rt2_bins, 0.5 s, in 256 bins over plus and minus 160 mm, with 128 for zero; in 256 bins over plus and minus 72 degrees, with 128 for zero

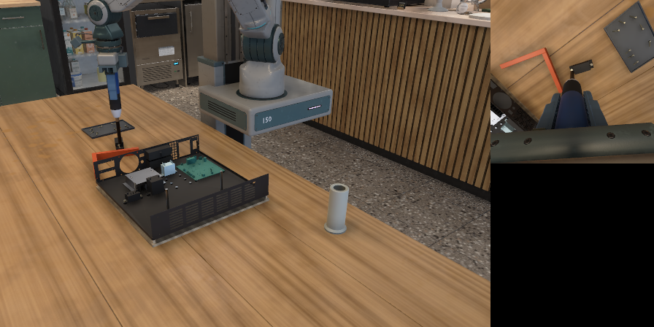R -64 -439 935, 0 -1 -100, -86 51 0, 33. Base. Camera 1146 -868 1304, -72 54 -43, 59 81 0

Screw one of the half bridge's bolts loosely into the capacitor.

0 127 124 124 128 128 128 203 128 128 128
